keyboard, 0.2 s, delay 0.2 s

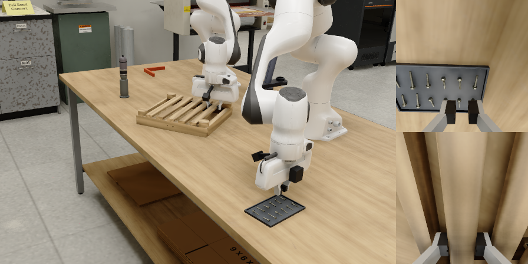R 84 606 1747, 0 100 0, -91 0 41, 28. L 249 609 1065, 0 100 0, 74 0 67, 14. Camera 658, 1 38 92, 100 -3 0

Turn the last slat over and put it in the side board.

R> f2 x28
